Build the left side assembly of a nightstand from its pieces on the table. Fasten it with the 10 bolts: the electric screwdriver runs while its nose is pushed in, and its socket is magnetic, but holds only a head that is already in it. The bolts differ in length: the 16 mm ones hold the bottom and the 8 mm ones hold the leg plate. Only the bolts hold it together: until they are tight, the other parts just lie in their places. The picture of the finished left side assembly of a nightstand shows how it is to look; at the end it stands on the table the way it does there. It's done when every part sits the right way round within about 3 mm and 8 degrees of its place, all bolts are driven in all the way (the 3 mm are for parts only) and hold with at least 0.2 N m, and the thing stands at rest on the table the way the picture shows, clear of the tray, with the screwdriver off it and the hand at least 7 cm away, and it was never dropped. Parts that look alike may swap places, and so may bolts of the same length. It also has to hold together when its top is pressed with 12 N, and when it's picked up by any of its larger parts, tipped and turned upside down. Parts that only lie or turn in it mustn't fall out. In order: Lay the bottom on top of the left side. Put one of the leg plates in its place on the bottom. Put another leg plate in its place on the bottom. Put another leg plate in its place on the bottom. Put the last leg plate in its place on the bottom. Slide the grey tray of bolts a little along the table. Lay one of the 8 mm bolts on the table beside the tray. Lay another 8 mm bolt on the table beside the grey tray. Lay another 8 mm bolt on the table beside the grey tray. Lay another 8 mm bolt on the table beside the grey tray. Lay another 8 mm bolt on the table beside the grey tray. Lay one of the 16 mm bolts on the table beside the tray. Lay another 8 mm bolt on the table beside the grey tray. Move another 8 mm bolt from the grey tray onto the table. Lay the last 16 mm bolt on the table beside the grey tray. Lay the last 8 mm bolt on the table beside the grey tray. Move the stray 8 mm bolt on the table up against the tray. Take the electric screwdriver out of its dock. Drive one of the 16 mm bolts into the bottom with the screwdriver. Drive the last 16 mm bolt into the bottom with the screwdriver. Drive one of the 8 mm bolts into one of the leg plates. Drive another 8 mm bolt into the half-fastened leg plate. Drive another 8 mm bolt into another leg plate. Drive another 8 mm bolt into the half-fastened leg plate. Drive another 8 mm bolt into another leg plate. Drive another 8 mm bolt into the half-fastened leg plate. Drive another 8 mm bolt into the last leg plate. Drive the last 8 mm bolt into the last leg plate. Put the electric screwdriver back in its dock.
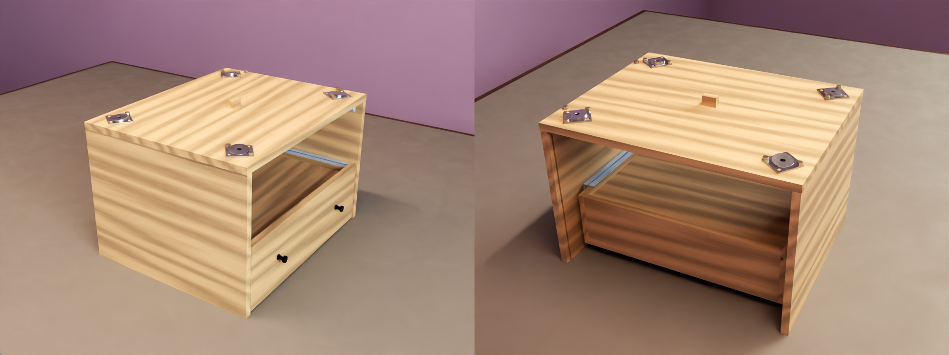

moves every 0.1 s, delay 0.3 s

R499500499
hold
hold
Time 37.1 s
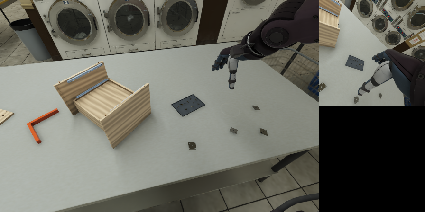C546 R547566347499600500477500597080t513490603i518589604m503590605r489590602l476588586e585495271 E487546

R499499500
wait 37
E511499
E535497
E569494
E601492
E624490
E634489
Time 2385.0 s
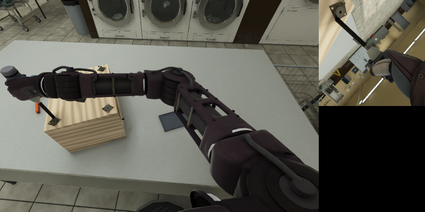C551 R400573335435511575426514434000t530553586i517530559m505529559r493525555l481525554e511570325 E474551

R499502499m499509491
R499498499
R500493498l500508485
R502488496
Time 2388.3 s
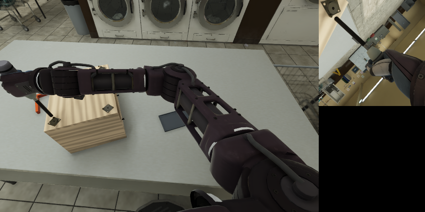C551 R402568334435511576426514435000t529553586i516530559m505529559r493526555l482525553e511567326 E474551

hold
hold
hold
hold
Ri502509486
hold
hold
Rm500509491
Rr498510490
Ri501509486
hold
hold
hold
Rr499510491
hold
Rl499509486
Ri500509487
Rm499510492
hold
Rl500509486
hold
hold
Rm500509491
hold
hold
hold
Rl501509486
Ri501509486
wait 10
Rr499510491
hold
hold
hold
hold
Ri502509487m500510492l500509487
hold
hold
hold
hold
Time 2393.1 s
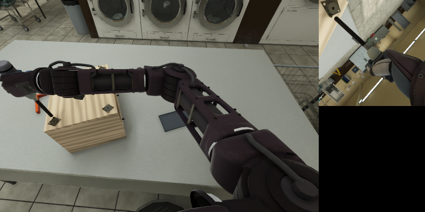C551 R402568334435511576426514435000t530553586i517530559m505529559r493525555l482525553e511567326 E474551

Ri501509486
Rm500509491r499511492
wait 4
Rl499508486
Ri500509486
hold
Rr498511493
hold
Rl500509486
Ri501509486
Rl501509485
hold
Rr499510491
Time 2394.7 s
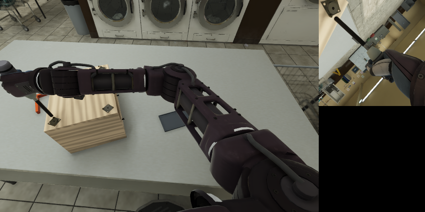C551 R402568334435511576426514435000t529553586i516530559m505529559r492526556l481525554e511567326 E474551

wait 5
R501493497
R504484494m499509491
R511482486r499510491
R521490475
R527497468
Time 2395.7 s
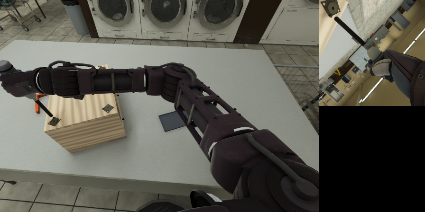C551 R402567333435511576426514435000t529553586i516530559m505529559r492526555l482525553e511567326 E474551

R529499467
R529500465m500509491
R530501464
R524500472
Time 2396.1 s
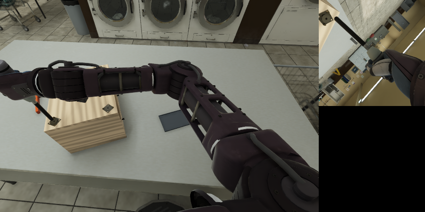C551 R409563325435511576426514434000t529553586i516530559m504529559r493526555l482525553e516567327 E474551

R512500486
hold
hold
R499499498
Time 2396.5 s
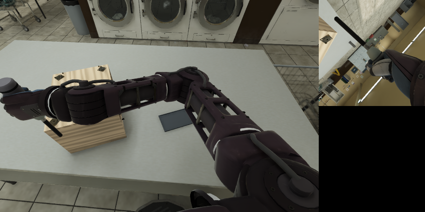C551 R421563312435511575426514434000t529553586i516530559m504529559r493526555l482525553e520571327 E474551

hold
Rr499510490
hold
B501502500
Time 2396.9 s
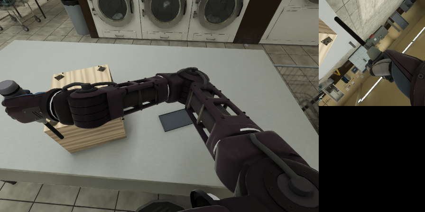C551 R422563311435511576426514435000t529553586i516530559m504529559r493526555l482525553e521571327 E474551

B502506500
Ri502509486 B504512500
B506518500
B508523500
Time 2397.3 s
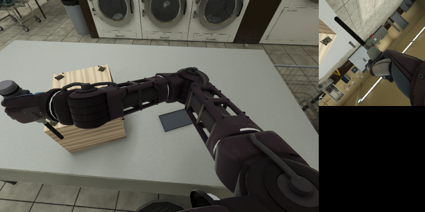C551 R422563311435511576426514435000t529553586i516530559m504529558r493525555l482525553e520571327 E474551

R498500499l500509486 B509528500
Ri501509486 B511534500
B513539500
Rm500510492 B514543500
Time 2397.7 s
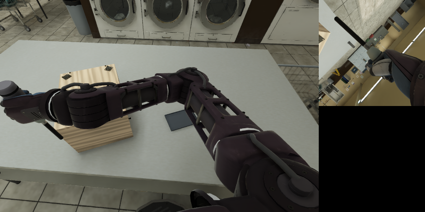C551 R422563311435511576426514435000t530553586i517530559m504528558r493525555l482525553e521571327 E474551

B515548500
B517552500
B519555500
B520559500
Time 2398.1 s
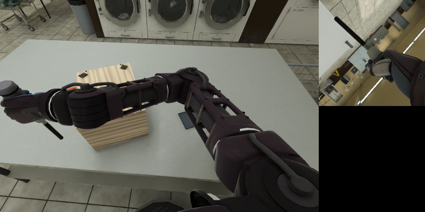C551 R422563311435511576426514435000t530553586i517530559m505529559r493525555l482525553e523571327 E474551

B520561500
B521563501
B521565501
Ri500509486r498510491 B522568500
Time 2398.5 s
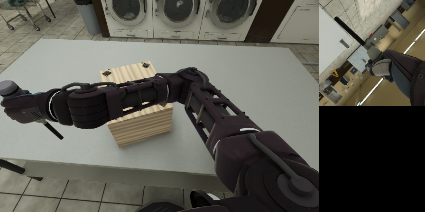C551 R422563311435511576426514435000t530553586i517530559m505529559r493525555l482525553e523571327 E474551

B523569500
B523568500
B523568500
Rr499510491 B523568500
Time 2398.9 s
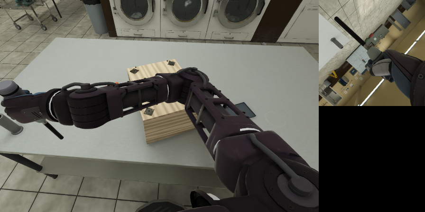C551 R422563311435511576426514435000t530553586i516530559m505529559r492525555l482525553e524571328 E474551

B522568500
B521566500
B521564500
B521562500
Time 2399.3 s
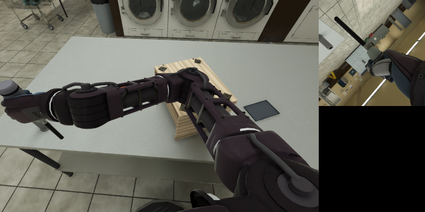C551 R422563311435511576426514435000t529553586i516530559m505529559r492525555l482525553e524571328 E474551

B520559500
Ri501509487m500509491 B519556500
B517553500
B516550500
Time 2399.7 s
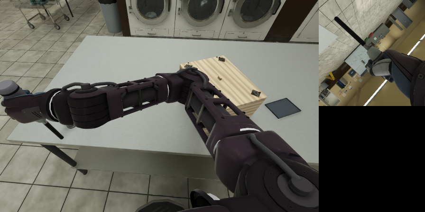C551 R422563311436511576426514435000t529553586i516530559m505529559r492525555l482525553e524571328 E474551

B515545500
B514540500
B511535500
B510531500
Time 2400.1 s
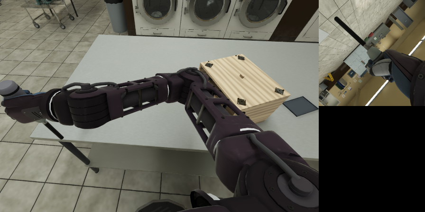C551 R422563311436511576426514435000t530553586i516530559m505529559r492525555l482525553e524571328 E474551

Rr499510491 B508525500
B506519500
B505514500
B503509500
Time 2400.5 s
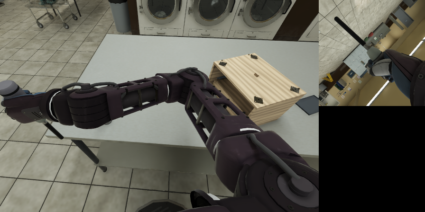C551 R422563311436511576426514435000t529553586i516530559m505529559r492525555l482525553e522571327 E474551

hold
hold
hold
Rl500509487
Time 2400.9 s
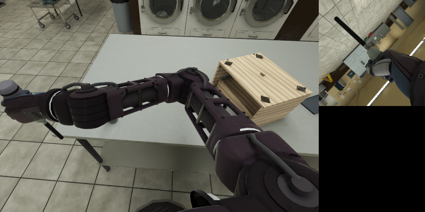C551 R422563311436511576426514435000t529553586i516530559m505529559r493525555l482525553e521571327 E474551

hold
hold
hold
hold
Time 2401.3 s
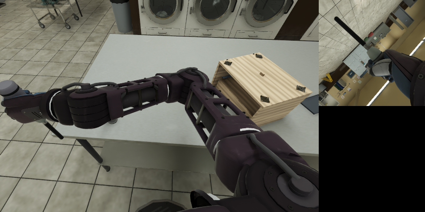C551 R422563311435511576426514435000t529553586i516530559m505529559r492525555l482525554e520571327 E474551

hold
hold
Ri502509486
Rm499510492
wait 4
R503504506500503500500i501509487
R508511520500507500500m500509491l500508486
R511517531500511500500
R513519536500512500500
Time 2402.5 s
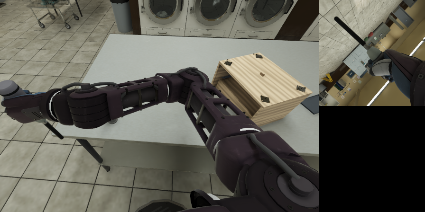C551 R422563311435511576426514435000t530553586i517530559m504529559r492526555l482525554e520571327 E474551

R513520536499512499500
R512520536500512499500
R512519535500512500500
R513519535500512500500
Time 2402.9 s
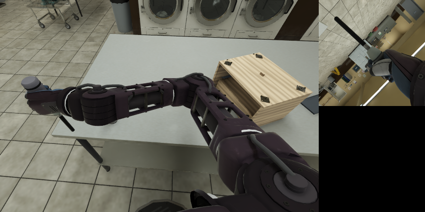C551 R426569323446510584418514445000t530553586i517530559m504529559r492526555l482525554e527576326 E474551

R513520534500512500500i500509486
R513520534500513500500
R512519534500513500500r499510490
R511519535500512499500
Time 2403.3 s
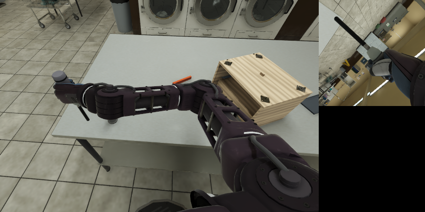C551 R432578339461511592409514460000t530553586i517530559m504529559r492526555l482525554e533581325 E474551

R508515526499509499500m500509492
R504507513
R501500501500501500500
Rr499511492
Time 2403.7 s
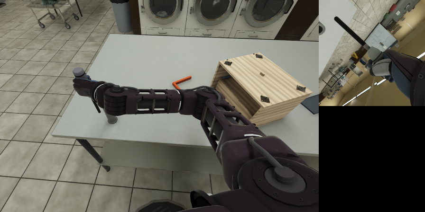C551 R438587355478511597404514477000t529553586i516530559m504529559r493525554l482525554e535585322 E474551

hold
hold
Ri501509486
hold
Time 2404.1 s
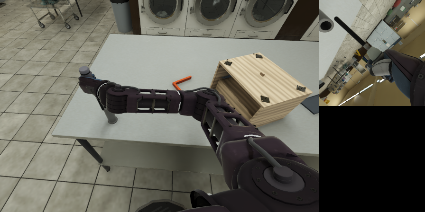C551 R440589358482511598403514481000t529553586i516530559m505529559r493525554l482525554e535586322 E474551

Rl500509485
Rr498511493
hold
hold
Rm501509491
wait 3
Rm500509491
R500500501
R500502509
R501504514m499509491
R501505515500500501500
R501506512
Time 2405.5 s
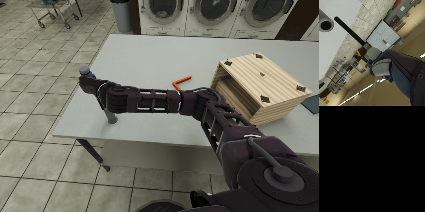C551 R440589359482511598403514481000t529553586i516530559m505529559r492525555l482525554e535586322 E474551

R500508508r499511492
R499509504
R499510500i502509487
R499510498
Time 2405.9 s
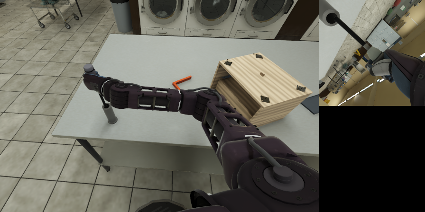C551 R440592365482510598403514481000t529553586i516530559m504529559r492525555l482525554e536586322 E474551

R500511498l501509485
R500509498m500510492r499511493e500503498
R500505498
Ri501509486
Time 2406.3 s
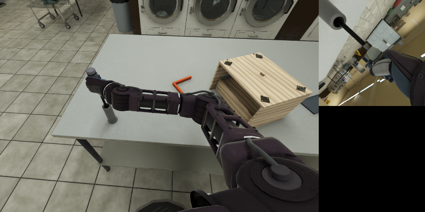C551 R440596366482510598403514481000t530553586i517530559m504529559r493525555l482525554e536589320 E474551

hold
Rm500509491
hold
Rl500508485
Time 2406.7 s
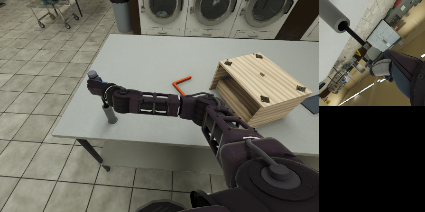C551 R440599366482510598403513481000t530553586i517530559m505529559r493526556l482525554e536590320 E474551

R499501498
R499503498i500509486r498510491
R499505498
R500505499
R500505499
R500505499
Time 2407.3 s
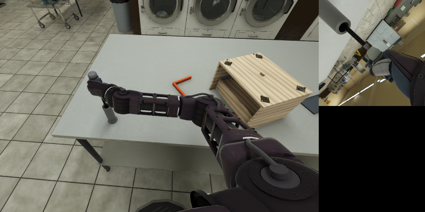C551 R440600366482510598403514481000t530553586i516530559m505529559r492526555l482525553e536590319 E474551

R500505498
R500505498i501509486
R500504499r499510491
R500504499
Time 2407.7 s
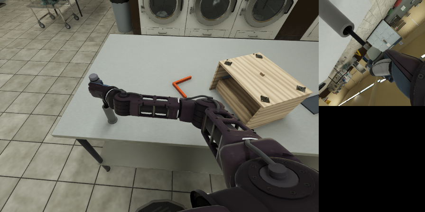C551 R440602366482510598403514481000t529553586i516530559m505529559r492526555l482525553e536592318 E474551

R500505499m499509491
R500505499
R500504498
R500505498
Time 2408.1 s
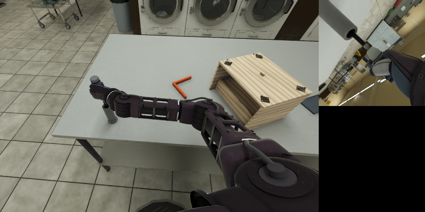C551 R440605366482510598403514481000t530553586i516530559m505529559r492525555l482525553e536593317 E474551

R499505498
R499505499m500510492
R500504499
R500505499
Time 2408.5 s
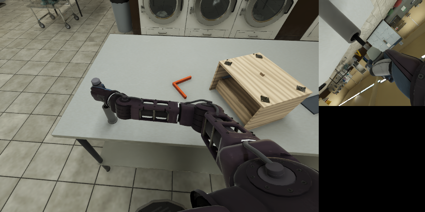C551 R440607366482510598403514481000t530553586i516530559m504528558r492525555l482525553e536594316 E474551

R499505498
R499505498
R500504499
R500505499
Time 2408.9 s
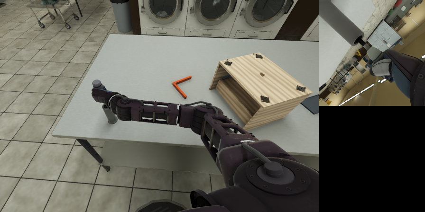C551 R440610366482510598403513481000t530553586i516530559m504529559r492525555l482525553e536596315 E474551

R500505498
R499505498
R499504498
R500505499
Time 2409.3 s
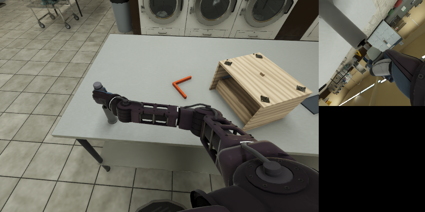C551 R440612366482510598403514481000t530553586i516530559m504529559r492525555l482525553e535597314 E474551

R500505499
R500505499
R499505498
R499505498
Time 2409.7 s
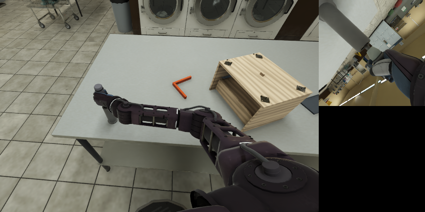C551 R440615366482511598403514481000t530553586i516530559m504529559r492525555l482525553e535598313 E474551

R499504499r499510490
R500504500
R500505500m500509491
R500505499
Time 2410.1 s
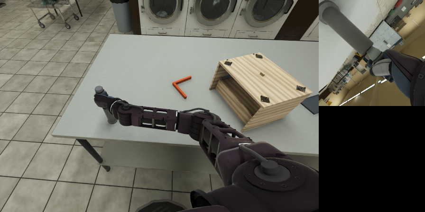C551 R440617366482510598403514481000t530553586i516530559m504529559r492525555l482525553e535600312 E474551

R499505498r499511492l500509486
R499505497e499501500
R499506497
R500498498
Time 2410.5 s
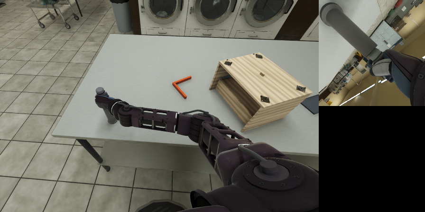C551 R440619367482510598403513481000t530553586i516530559m505529559r493525554l482525553e534601311 E474551

Rr499511493
hold
hold
hold
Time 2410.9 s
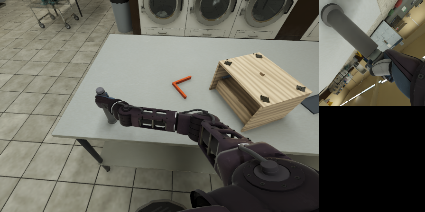C551 R440619367482511598403513481000t530553586i516530559m505529559r493525554l482525553e534600312 E474551

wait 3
Rt499500501i501502499m500503498r499504497l500505494
Rt499491509i500500516m500503507r499502501l500505495
Rt497472518i501515538m499514530r499505520l500501503
Rt486448516i502544543m499539542r497530543l499512526
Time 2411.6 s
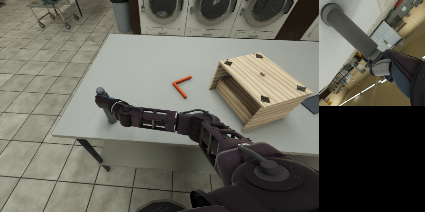C551 R440619367482510598403513481000t530553586i516530559m505529559r493525554l482525553e534601311 E474551

Rt486453509i503553528m498555535r497551543l495541534
R499500499t490467500i500542506m500540515r498553524l494559522
Rt494483497i499520498r500532505l497545504
Rt496491497i499508498m500511499r501513499l499524494
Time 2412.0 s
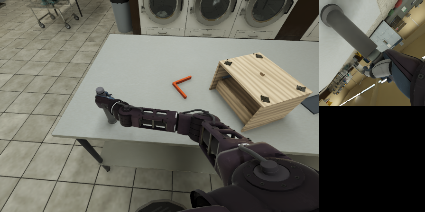C551 R440619366482510598403513481005t526526604i518546598m504542590r492531579l481527565e534601312 E474551

Rr500510498l501509496
Rt499498499
R500499498m500502500
R502497488
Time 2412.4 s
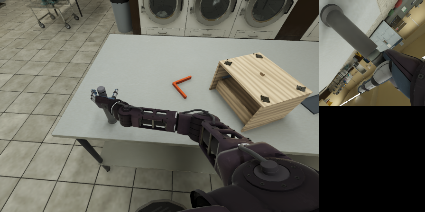C551 R440619366482511598403513481080t514492604i518588604m504584605r490583604l476583588e534601312 E474551

R504496476
R504496470
R504496470
R504496470
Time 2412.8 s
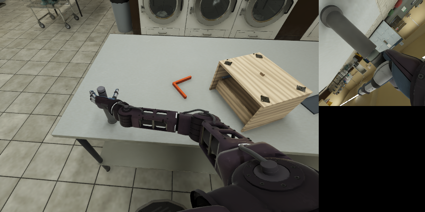C551 R441619365482511598403513481080t513490603i518589604m503590605r490590602l476587586e535601311 E474551

R505497470
R505497470
R505497472
R503498481
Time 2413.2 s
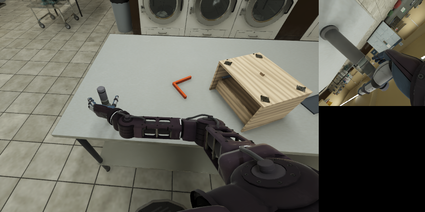C551 R443617353482511598403513480080t513490603i518589604m503590605r490590602l476587586e539604309 E474551

R500499492
hold
hold
hold
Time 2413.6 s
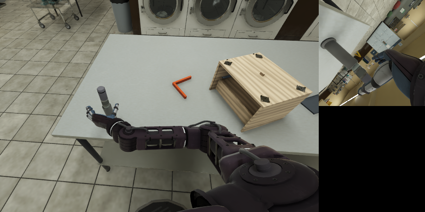C551 R445616342482511598403513480080t513490603i518589604m503590605r490590602l476587586e541607305 E474551

hold
hold
hold
hold
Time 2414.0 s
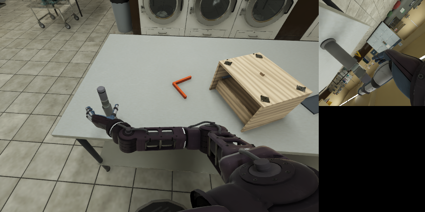C551 R445616342482511598403513481080t513490603i518589604m503590605r490590602l476587586e541607305 E474551

hold
hold
hold
hold
